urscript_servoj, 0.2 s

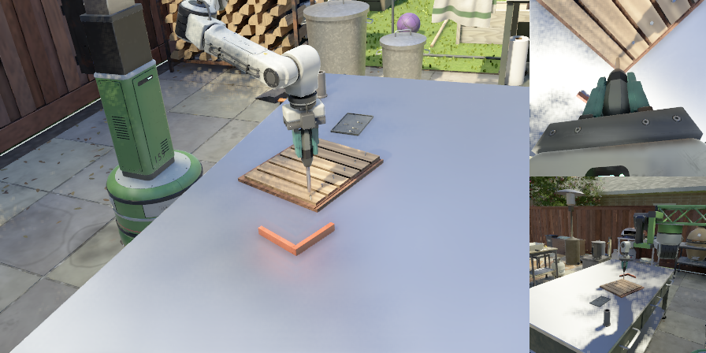R joints 68 92 -109 54 -76 76 -145, 816 -396 915, 0 0 -100, 79 62 0, 31. Torso joints 408. Base. Camera 1340 -1515 1559, -44 75 -50, 89 45 -10
servoj([1.1935, 1.6101, -1.9081, 0.9417, -1.3335, 1.3277, -2.5280])
rq_move(172)
set_torso([0.408])
set_base([0.000, 0.000, 0.0000])

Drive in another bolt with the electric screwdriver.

servoj([1.1949, 1.6180, -1.9045, 0.9448, -1.3301, 1.3346, -2.5272])
rq_move(254)
